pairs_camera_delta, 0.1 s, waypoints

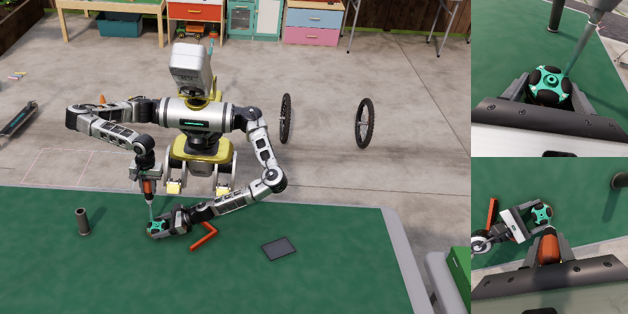R -321 122 1585, -5 78 62, -100 -9 4, 30. L -305 274 1677, -92 33 23, -3 -62 79, 78. Base. Camera 1286, 5 -78 -62

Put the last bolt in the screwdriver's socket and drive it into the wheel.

R: position x=+0 y=+2 z=+2 rotation rx=+0.1 ry=+0.2 rz=+0.2 grip=-30 | L: position x=+0 y=-1 z=+0 rotation rx=-0.1 ry=-0.3 rz=+0.2 grip=-10 | base forward=+0 left=+0 turn_left=+0.0
